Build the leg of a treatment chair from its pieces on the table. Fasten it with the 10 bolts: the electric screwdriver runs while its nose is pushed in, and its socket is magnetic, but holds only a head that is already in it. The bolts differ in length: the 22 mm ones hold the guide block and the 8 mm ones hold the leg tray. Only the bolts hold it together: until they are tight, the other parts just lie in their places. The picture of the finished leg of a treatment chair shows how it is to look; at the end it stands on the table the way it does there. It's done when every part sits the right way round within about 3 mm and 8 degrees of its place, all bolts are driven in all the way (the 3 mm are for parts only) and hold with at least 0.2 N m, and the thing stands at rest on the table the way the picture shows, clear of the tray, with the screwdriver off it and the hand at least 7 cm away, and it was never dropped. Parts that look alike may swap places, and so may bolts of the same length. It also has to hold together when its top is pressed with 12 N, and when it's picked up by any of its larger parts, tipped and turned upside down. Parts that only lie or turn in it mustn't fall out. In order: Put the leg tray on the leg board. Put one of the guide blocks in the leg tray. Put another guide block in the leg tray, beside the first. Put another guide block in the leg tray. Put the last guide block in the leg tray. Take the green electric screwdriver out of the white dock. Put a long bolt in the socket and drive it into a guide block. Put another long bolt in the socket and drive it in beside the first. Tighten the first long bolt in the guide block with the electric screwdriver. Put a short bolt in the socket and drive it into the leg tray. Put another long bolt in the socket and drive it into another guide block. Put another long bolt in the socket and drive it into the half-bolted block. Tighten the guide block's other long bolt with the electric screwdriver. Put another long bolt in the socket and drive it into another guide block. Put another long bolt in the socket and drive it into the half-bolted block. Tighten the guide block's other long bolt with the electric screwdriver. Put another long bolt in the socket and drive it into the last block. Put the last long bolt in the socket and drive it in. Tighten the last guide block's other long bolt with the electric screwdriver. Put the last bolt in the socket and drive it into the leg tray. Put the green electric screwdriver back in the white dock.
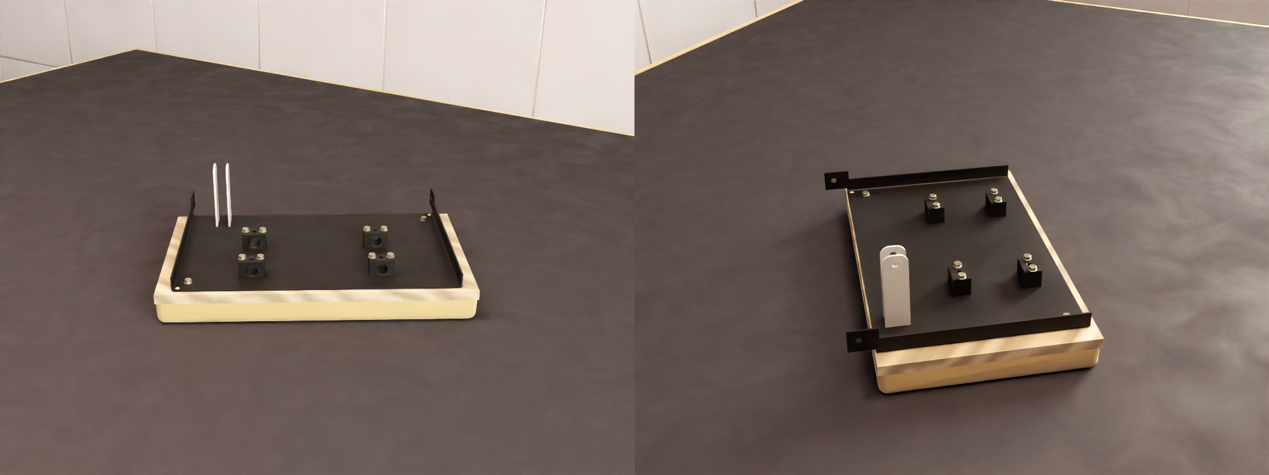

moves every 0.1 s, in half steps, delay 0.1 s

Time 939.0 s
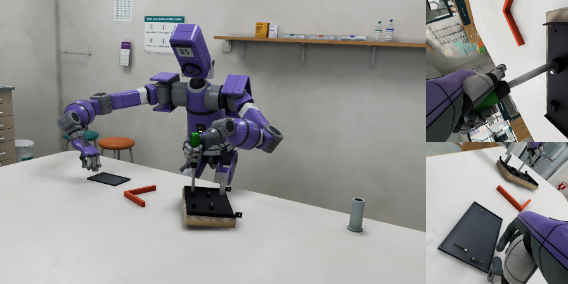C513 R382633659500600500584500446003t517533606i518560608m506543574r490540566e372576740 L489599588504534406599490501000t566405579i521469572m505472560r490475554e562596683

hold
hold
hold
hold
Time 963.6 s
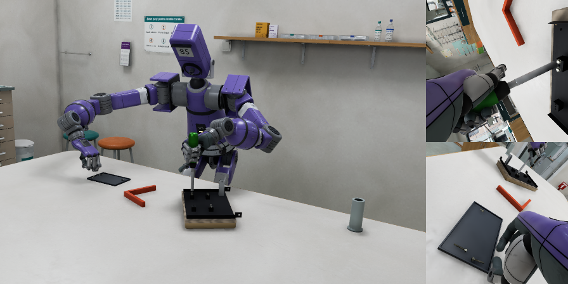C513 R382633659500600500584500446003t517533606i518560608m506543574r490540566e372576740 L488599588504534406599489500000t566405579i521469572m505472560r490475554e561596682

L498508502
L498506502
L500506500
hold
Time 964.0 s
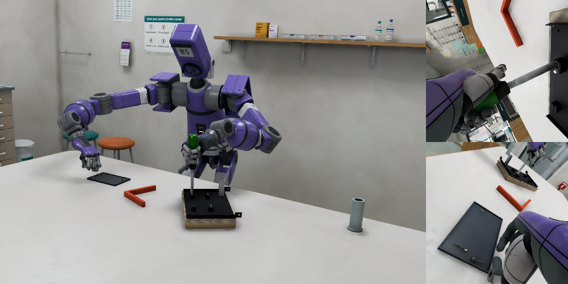C513 R382633659500600500584500446003t517533606i518560608m506543574r490540566e372576740 L487601589504534406599489500000t566405579i521469572m505472560r490475554e561597683

L500502500
hold
hold
hold
hold
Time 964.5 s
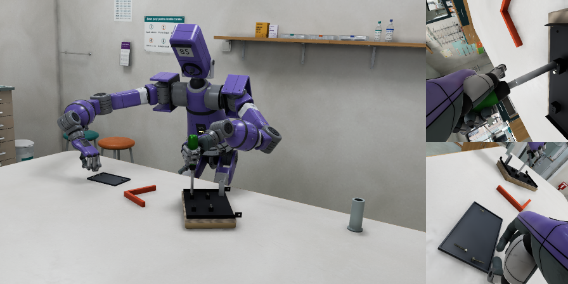C513 R382633659500600500584500446003t517533606i518560608m506543574r490540566e372576740 L487601589504534406599489500000t566405579i521469572m505472560r490475554e561596683

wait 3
L500508502
L500514502
L500516500
L500516500
L500514500
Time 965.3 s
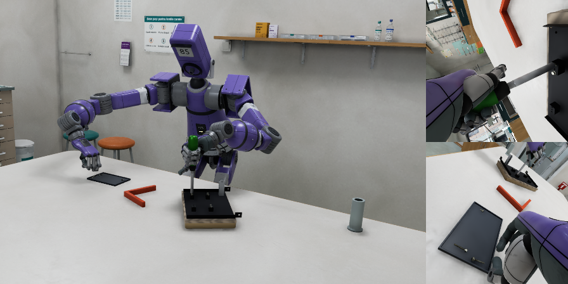C513 R382633659500600500584500446003t517533606i518560608m506543574r490540566e372576740 L487602589504534406599489500000t566405579i521469572m505472560r489475554e561597683

L500512500500500500500
hold
L500512500
L500512500
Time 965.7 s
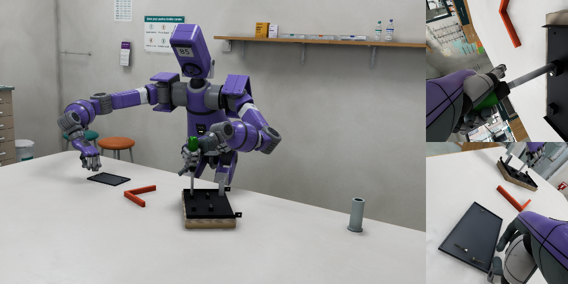C513 R382633659500600500584500446003t517533606i518560608m506543574r490540566e372576740 L488603589504534406599489500000t566405579i521469572m505472560r489475554e561597683

hold
hold
hold
hold
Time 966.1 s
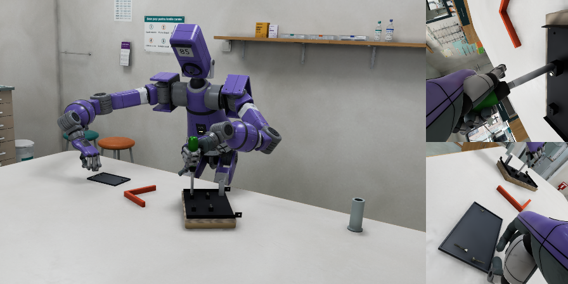C513 R382633659500600500584500446003t517533606i518560608m506543574r490540566e372576740 L487603589504534406599489500000t566405579i521469572m505472560r489475554e561597683

L500514500
hold
hold
hold
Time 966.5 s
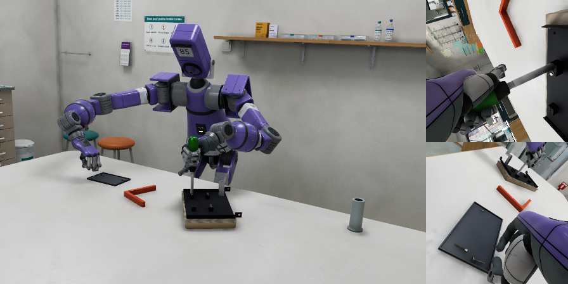C513 R382633659500600500584500446003t517533606i518560608m506543574r490540566e372576740 L488603589504534406599490500000t566405579i521469572m505472560r489475554e561597683

L498508500
L498502500
L498498500
L500498502
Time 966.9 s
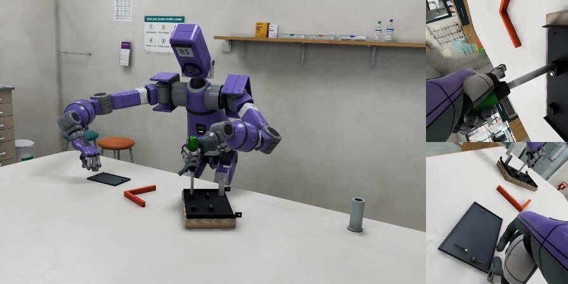C513 R382633659500600500584500446003t517533606i518560608m506543574r490540566e372576740 L487602589504534406599489500000t566405579i521469572m505472560r489475554e560597683

hold
hold
L500508500
L500514502
